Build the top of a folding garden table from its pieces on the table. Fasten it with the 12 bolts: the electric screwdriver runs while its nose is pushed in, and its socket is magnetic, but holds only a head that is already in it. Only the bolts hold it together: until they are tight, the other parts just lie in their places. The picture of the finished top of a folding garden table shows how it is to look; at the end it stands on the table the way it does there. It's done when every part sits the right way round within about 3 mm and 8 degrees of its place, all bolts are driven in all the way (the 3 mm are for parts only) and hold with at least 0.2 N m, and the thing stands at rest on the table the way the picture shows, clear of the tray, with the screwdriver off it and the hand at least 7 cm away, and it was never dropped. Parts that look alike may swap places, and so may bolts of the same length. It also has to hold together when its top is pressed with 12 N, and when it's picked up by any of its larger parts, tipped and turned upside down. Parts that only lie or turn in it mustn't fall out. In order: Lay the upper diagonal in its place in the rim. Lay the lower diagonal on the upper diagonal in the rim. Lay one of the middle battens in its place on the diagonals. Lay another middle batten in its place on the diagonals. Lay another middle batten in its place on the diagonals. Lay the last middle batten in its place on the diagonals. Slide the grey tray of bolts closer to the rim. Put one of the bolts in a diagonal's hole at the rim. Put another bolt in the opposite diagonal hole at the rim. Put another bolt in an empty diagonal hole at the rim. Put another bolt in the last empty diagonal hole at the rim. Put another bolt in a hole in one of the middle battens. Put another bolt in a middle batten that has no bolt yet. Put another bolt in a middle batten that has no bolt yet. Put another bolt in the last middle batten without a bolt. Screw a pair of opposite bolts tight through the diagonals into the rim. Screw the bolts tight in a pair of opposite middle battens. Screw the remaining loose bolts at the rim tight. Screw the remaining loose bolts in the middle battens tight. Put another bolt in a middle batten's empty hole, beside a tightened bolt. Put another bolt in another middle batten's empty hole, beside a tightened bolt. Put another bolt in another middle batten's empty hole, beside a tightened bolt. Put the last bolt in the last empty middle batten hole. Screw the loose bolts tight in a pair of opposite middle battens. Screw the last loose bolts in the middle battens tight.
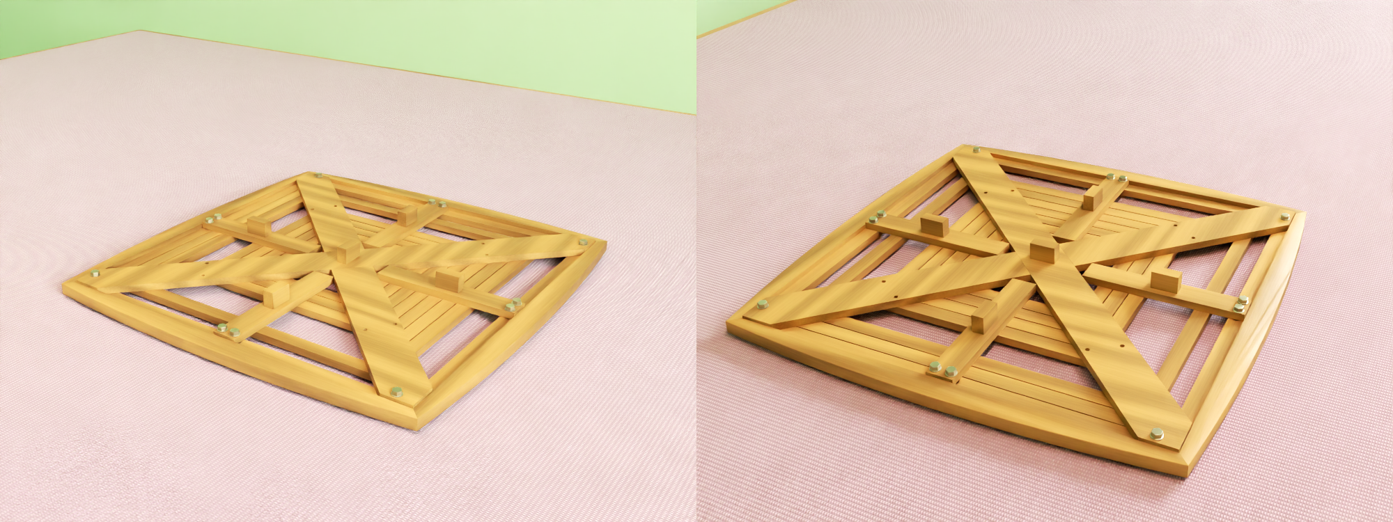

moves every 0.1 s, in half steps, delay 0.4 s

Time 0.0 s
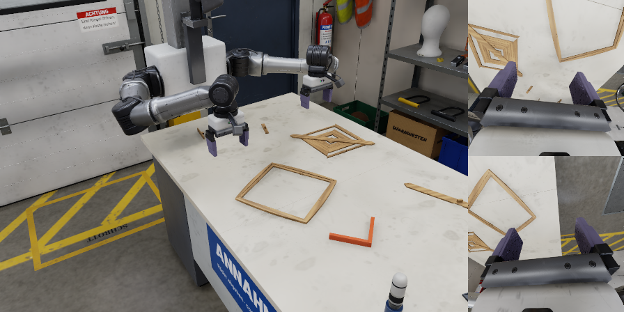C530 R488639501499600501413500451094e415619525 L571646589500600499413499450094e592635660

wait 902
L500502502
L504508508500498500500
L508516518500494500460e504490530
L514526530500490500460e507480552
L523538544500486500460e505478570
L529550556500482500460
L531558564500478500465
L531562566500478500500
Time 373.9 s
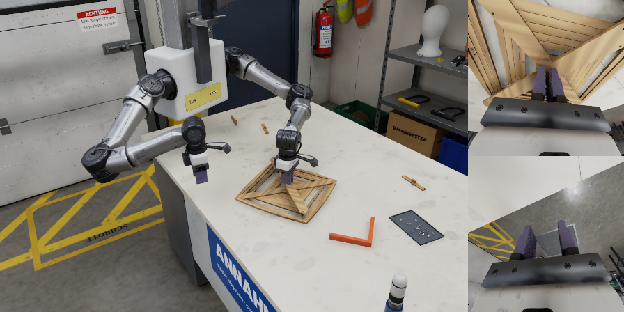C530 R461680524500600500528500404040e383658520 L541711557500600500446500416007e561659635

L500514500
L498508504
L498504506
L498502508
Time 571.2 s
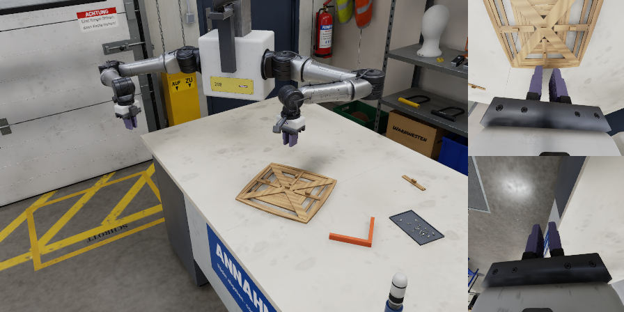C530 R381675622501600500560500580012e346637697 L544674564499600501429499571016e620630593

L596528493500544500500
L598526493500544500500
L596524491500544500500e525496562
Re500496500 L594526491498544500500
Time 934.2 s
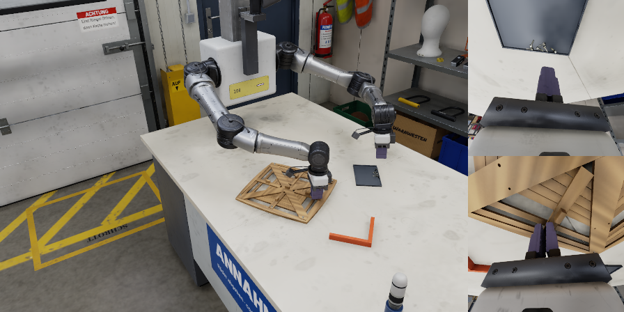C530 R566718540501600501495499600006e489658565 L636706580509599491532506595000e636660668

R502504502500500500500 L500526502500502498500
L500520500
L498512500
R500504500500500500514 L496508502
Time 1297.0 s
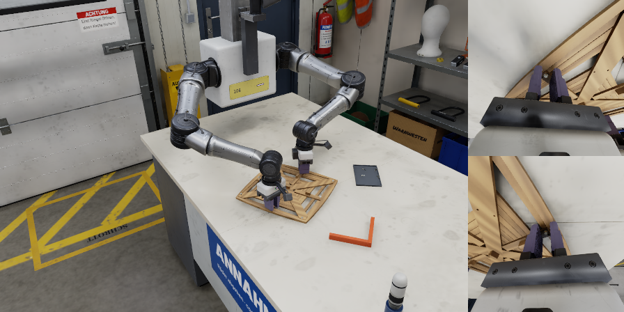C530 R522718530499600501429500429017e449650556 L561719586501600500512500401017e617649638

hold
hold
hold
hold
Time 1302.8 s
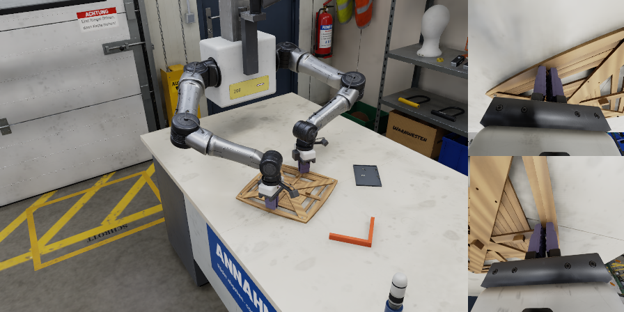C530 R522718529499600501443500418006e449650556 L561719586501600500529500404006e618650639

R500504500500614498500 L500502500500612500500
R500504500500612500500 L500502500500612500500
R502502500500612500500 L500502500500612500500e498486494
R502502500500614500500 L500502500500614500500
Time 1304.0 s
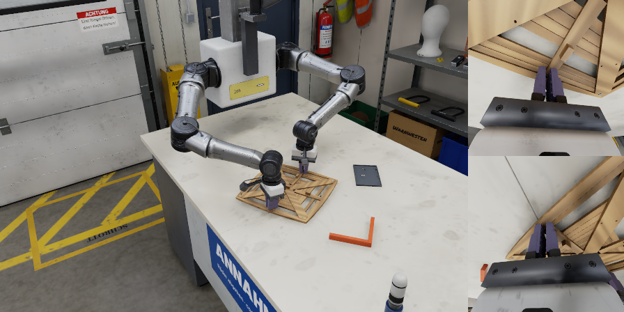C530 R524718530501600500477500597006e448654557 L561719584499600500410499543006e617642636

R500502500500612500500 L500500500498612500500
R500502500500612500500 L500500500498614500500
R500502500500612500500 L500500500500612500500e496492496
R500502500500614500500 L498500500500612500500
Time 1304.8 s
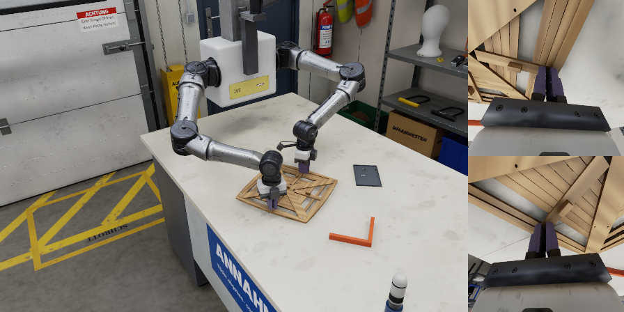C530 R523718528500600500600500508006e448658558 L559719585500600501555499583006e616639635

R500502500500612500500 L500502500500612500500
R500502500500602500500 L500502500500602500500
R500502500500560500500 L500500500500560500500
R500502500500518500511 L500500500500518500515
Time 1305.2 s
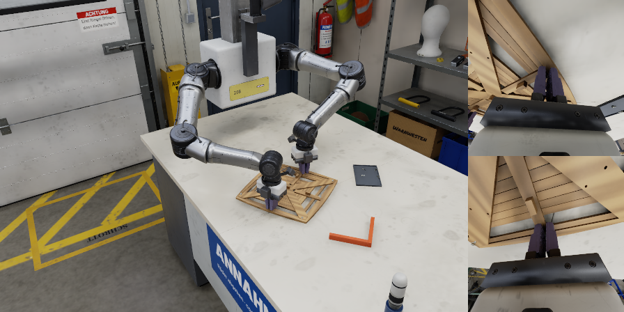C530 R522718528500600500571500430006e447661558 L559719586501600501599499512006e615637634

L500500500500502500511
R500500500 L500498500
hold
R502498502500490500500 L500498500500488500500
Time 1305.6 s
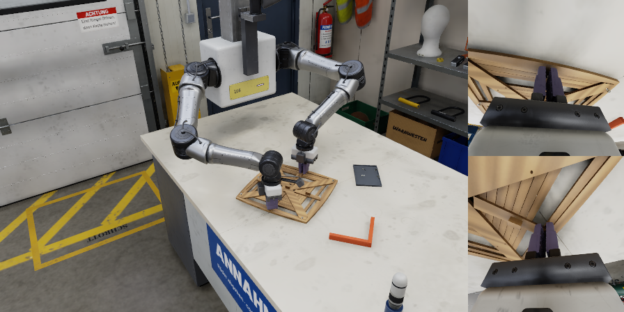C530 R522718529499600500510500401006e447663559 L560719586501600500585499447006e615637634

R500498500500448500500 L500500500500448500500e498496498
R500500500500406500500 L500500500500408500500
R500500500500390500500 L500500500500390500500
R500500500500388500500 L500500500500388500500e502506502
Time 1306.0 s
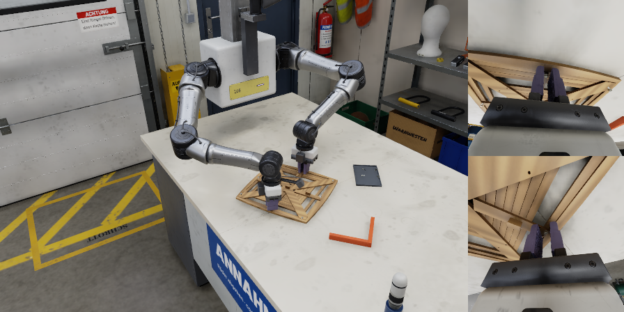C530 R522719529499600500510500400017e447663559 L560719586501600500584499446016e615637634

R500498500500388500500 L500502500500388500500
R500500500500386500500 L500500500500386500500e500504502
R500500498500386500500 L500500500500386500500
R500500498500388500500 L500502500500388500500e502504500
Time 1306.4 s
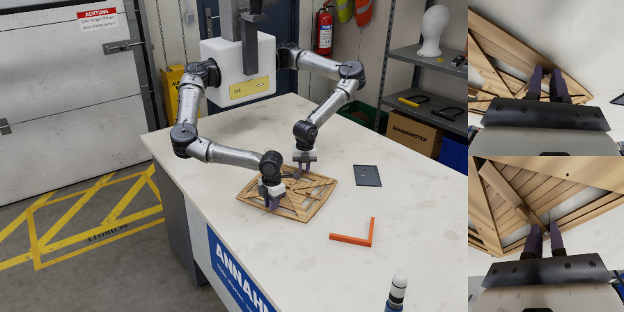C530 R522719528500600500563500422017e447661559 L560718585501600501600499502017e615637634

R500502500500388500500 L500504502500388500500
R500498502500388500500 L500496502500388500500
R500498500500388500500 L500496500500388500500e502504502
R500500500500388500500e500484496 L500502498500388500500
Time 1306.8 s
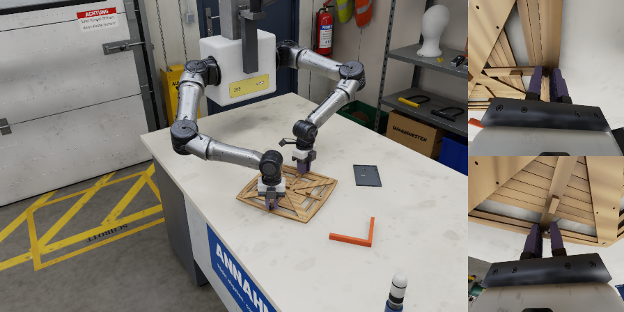C530 R523718528500600499600500497017e448657558 L559718585500600501564499577017e615638635

R500500500500388500500 L500500498500388500500
R500500500500388500500 L500500500500388500500
R500502500500388500500 L500502502500388500500e502508504
R500500500500388500500 L500500502500388500500
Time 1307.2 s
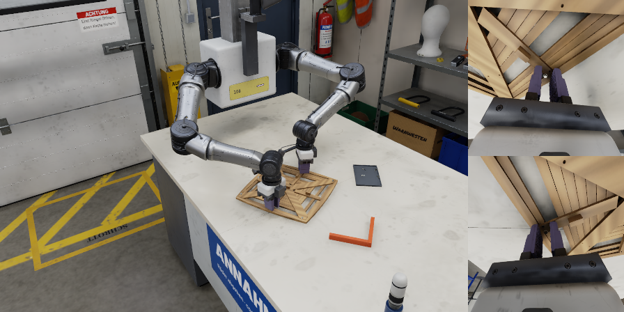C530 R524718529501600500567500574017e448657557 L560719584499600501484499599017e616640635

R500500500500388500500 L500500498500388500500
R500500500500388500500 L500502500500388500500e502510504
R500500500500386500500 L500500502500386500500
R500500500500386500500 L500500500500386500500e504508504
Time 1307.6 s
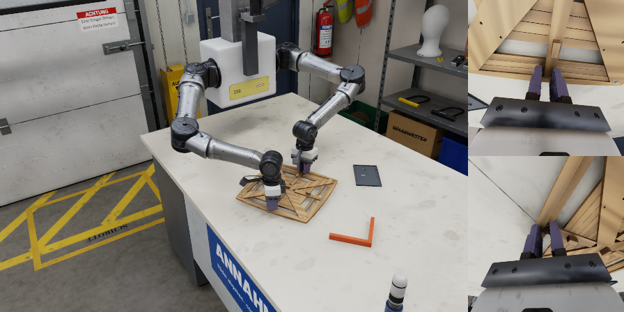C530 R524718530501600500488500599017e448654557 L561719584499600500415499552017e616642636

R500500500502388500500 L500500500500386500500
R498500500502388500500 L500500500500388500500
R500498500500386500500 L500500500498388500500e502512504
R500500500498388500500 L500502500500388500500
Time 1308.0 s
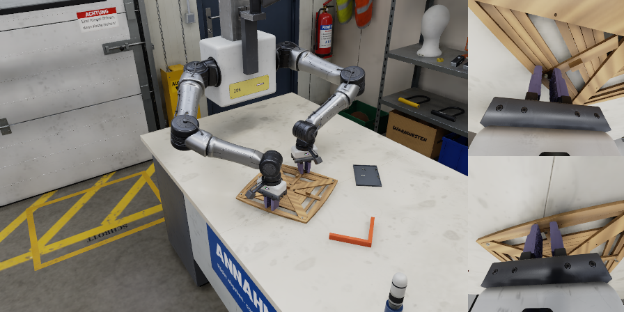C530 R523718530501600501417500556017e448652556 L561718585500600499405500470017e617644637

R500500500500388500500 L500500500500388500500
R500500498500398500500 L500500500500398500500e502510504
R500500500500440500500 L500500500500440500500
hold
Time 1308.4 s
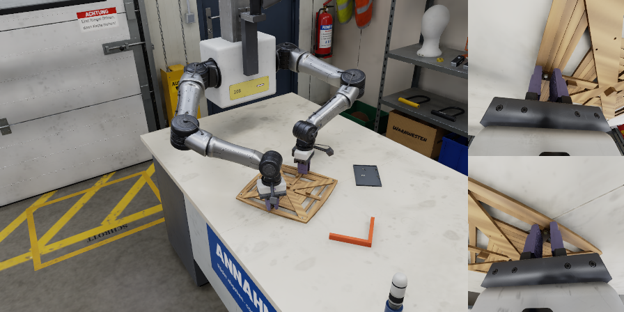C530 R522718530500600501404500473017e448651556 L561719585501600499461499408017e617647638

R500500500500498500500 L500500500500498500500
hold
hold
hold
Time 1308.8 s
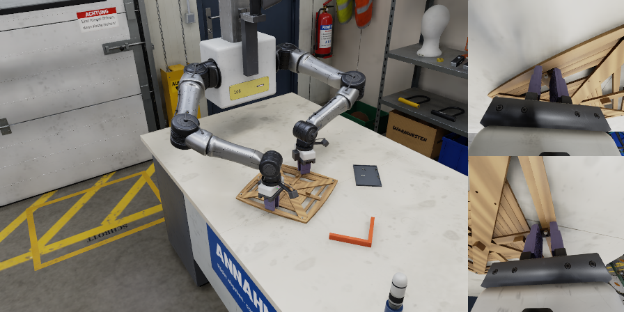C530 R522718529499600501442500418017e449651556 L561719586501600500528499404017e618649638

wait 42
L500500500500498500500
R500500500500500500489 L500500502500498500489
hold
hold
hold
hold
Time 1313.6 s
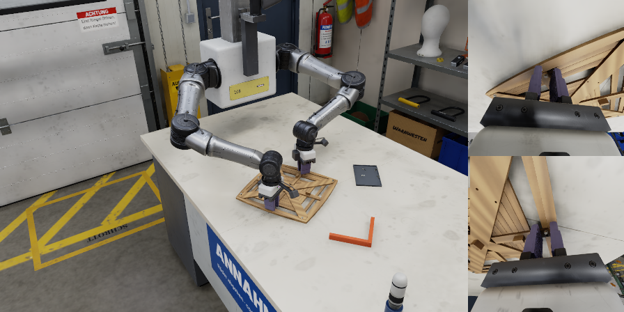C530 R522718529499600501443500418017e449651556 L561719586501600500530499405017e618649638

hold
hold
L500500500500500500497
hold
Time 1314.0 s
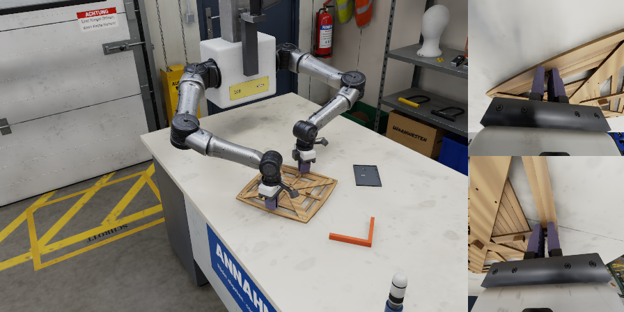C530 R522718529499600501443500418006e449651556 L561719586501600500530499405007e618649638

hold
R500500500500522502500 L498502500500522500506
R500500500500566502500 L498502500500566500500
R500502500500600500500e500500500 L498502500500600500500e498486496
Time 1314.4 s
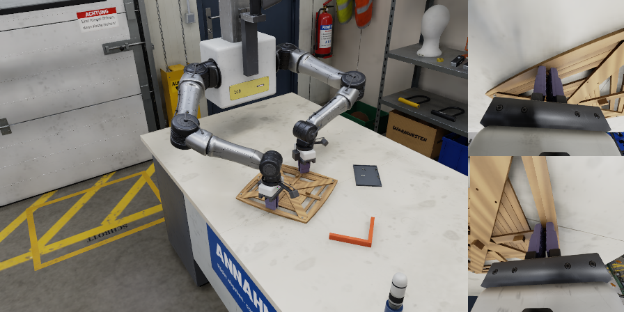C530 R522718529499600501443500418006e449651556 L561719586501600500530499405006e618649638

R500502500500612498500 L498502500500612500500
R500502500500612500500 L500502500500612500500e498484496
R500502500500612500500 L500502500500612502500
R500500500500612500500 L500502500500612500500
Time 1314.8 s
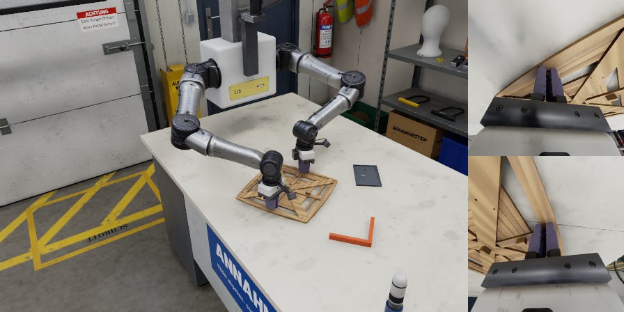C530 R522718530499600501426500433006e449651556 L561719586501600499508499400006e618649638

R500500500500612500500 L500502500500612500500e498486494
R500500500500612500500 L500502500500612500500
R500500500500612500500 L500502500500612500500
R500500500500614500500 L500502500500612500500e496488496
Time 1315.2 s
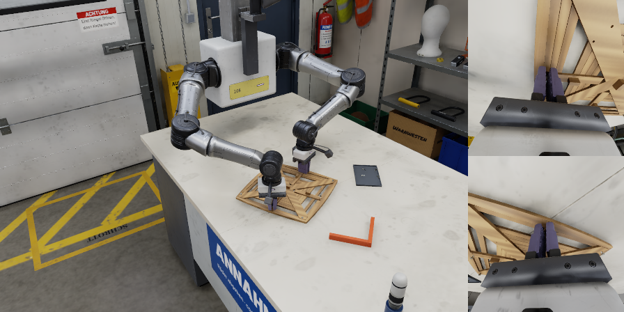C530 R523718530500600502401500512006e449651556 L561719585500600499430499429006e617646637

R500500500498612500500 L500502500500612500500
R500500500498612500500 L500502500500612498500
R500500500500612500500 L500502500500612500500e498490496
R500500500500614500500 L500502500500614500500
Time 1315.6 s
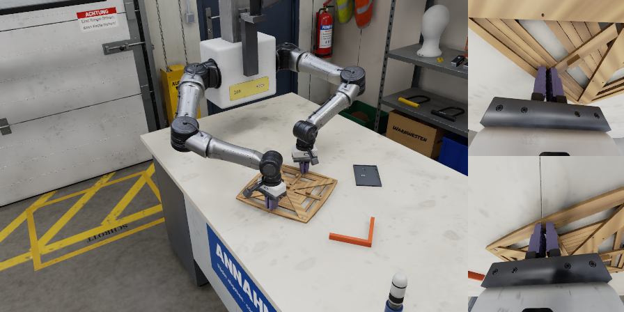C530 R524718530501600502453499588006e448654557 L561719584499600499402499517006e617642636

R500500500500614500500 L500502500500614500500
R500500500500612500500 L500502500500612500500e498490496
R500500500500612500500e498504502 L500502500500612500500
R498500500500612500500 L500502500498612500500
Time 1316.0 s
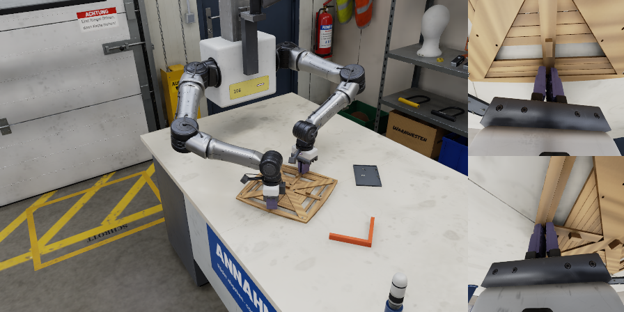C530 R524718529501600500526500597006e448655557 L560719584498600501440499580006e616641636

R500502500500612500500 L500500500498612500500
R500502500500612500500 L500500502500612500500
R500500500500612500500 L500500500500612500500e498494498
R500500500500612500500 L500500500500612500500
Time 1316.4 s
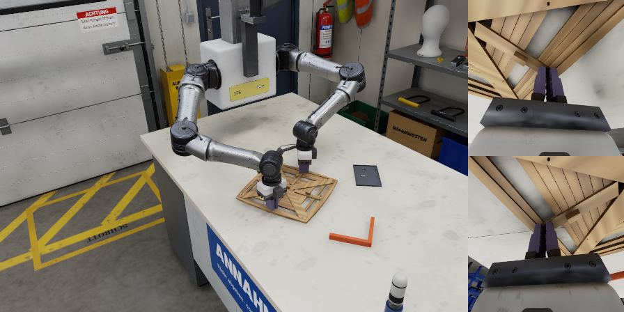C530 R524718529501600500590500543006e447658557 L559719584499600502521498598006e615638635

R502500500500612500500 L500500500500614500500
R502500500500612500500 L500500500500614500500e498492496
R502500500500614500500e500512502 L500500500500614500500
R500500500500592500500 L500500500500590500500
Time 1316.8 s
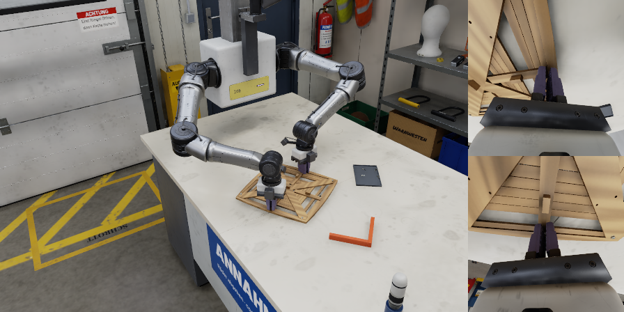C530 R523719528500600499592500460006e447659558 L559719585500600501588499548006e615638634

R500500498500546500500 L500502500500544500500
R500500500500512500511 L500502500500512500514
L500498500500502500511
hold
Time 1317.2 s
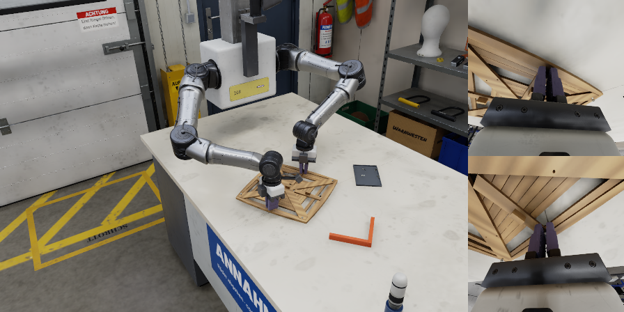C530 R522719529499600500529500404006e447663559 L560719586501600501593499464006e615636634

R500498500
R500498500500478500500 L500500500500478500500
R500500500500432500500 L500500500500432500500
R500500500500400500500 L500500500500400500500
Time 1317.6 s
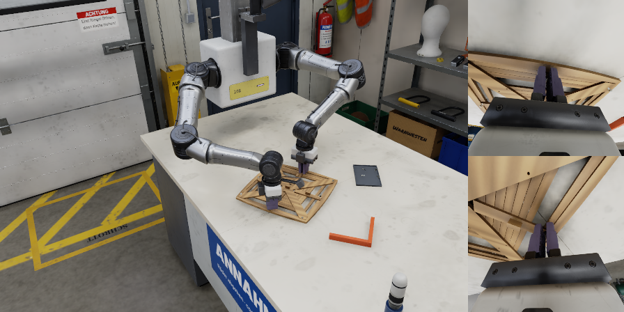C530 R522719529499600500509500400010e447663559 L560719586502600501584499446010e614635634

R500500500500390500500 L500500500500390500500e502504502
R500500500500386500500 L500500500500386500500
R500500500500388500500 L500500500500388500500
R500500500500388500500 L500500500500388500500e502504502
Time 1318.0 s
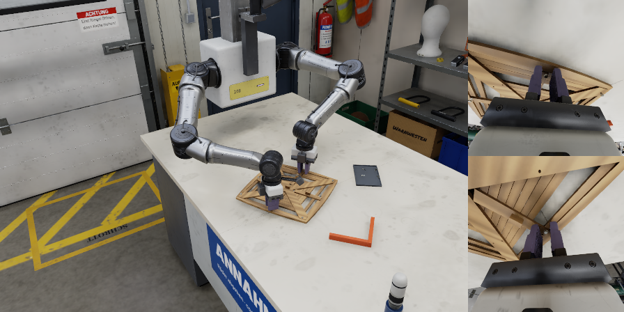C530 R522718528499600500532500405017e447662559 L560719586501600501595499467017e615636634

R500500500500388500500 L500500500500388500500
R500500500500386500500 L500500500500386500500
R500500500500386500500 L500500500500386500500e500504502
R500500500500388500500 L500500500500388500500
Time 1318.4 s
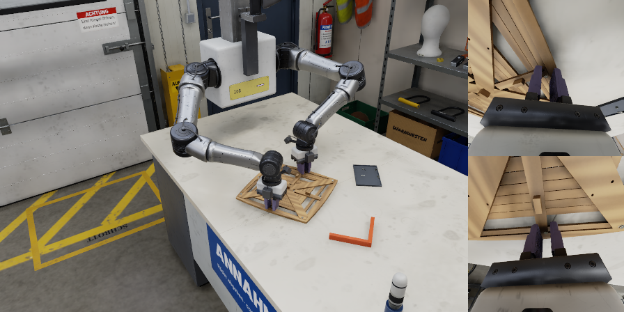C530 R523718528500600499592500462017e447660558 L559719585500600502587499550017e615638635

R500500500500388500500 L500500498500388500500
R500502500500386500500 L500502500502386500500e502510502
R500498500500388498500 L500500502500388500500
R500500500500388500500 L500500500500388500500e502506502
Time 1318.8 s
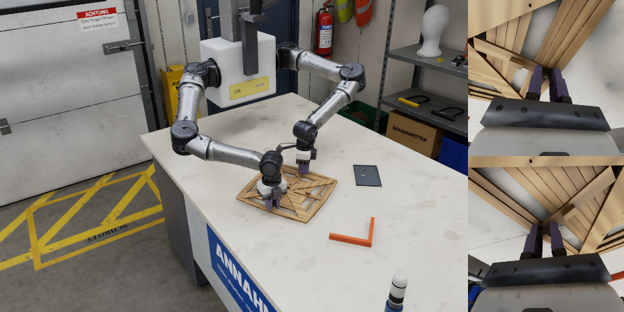C530 R524718529501600500589500546017e448657558 L559719585499600501519499598017e616639635

R500498500500388500500 L500500500500386500500
R500500500500388500500 L500500500500388500500
R498500500500388500500 L500500500500388500500e502508502
R500500500500388500500 L500500500500388500500
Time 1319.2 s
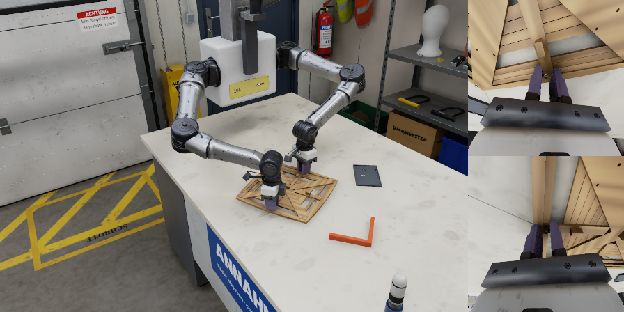C530 R524719529501600500524499597017e448655557 L560719584499600500438499579017e616641636

R500500500500388500500 L500500500500388500500
R500500500500386500500 L500500500500388500500e502508504
R500500500500386500500 L500500500500388500500
R500500500500388500500 L500500500500388500500
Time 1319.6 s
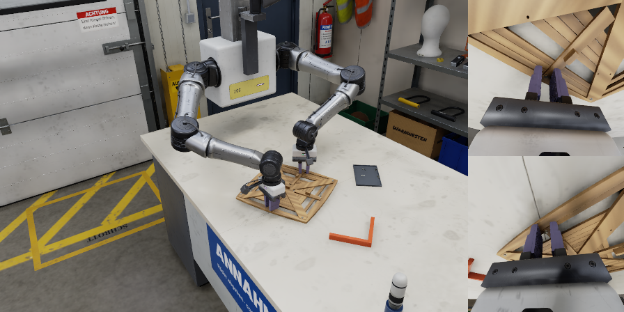C530 R523718530501600501442500582017e448654557 L561719584499600499400499504017e617643636

R500502500500388500500 L500500500500386500500e502512504
R500500500500388500500 L500500500500386500500
R500498500500388500500 L502500500500388500500e502512504
R500498500500408502500e504488498 L502500500500410500500
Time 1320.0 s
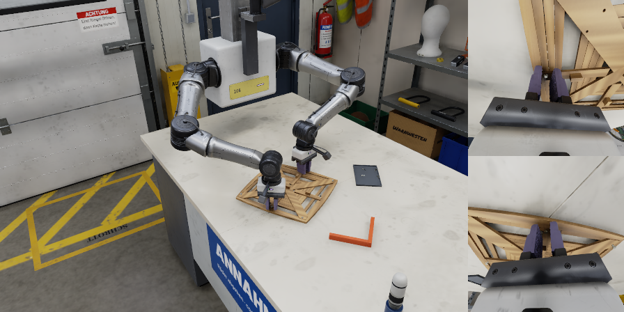C530 R523718530500600501400500509017e448652556 L561719585501600499431499428017e617645637

R500500500500454502500 L500500500500454500500
R502500500500488500500
hold
hold
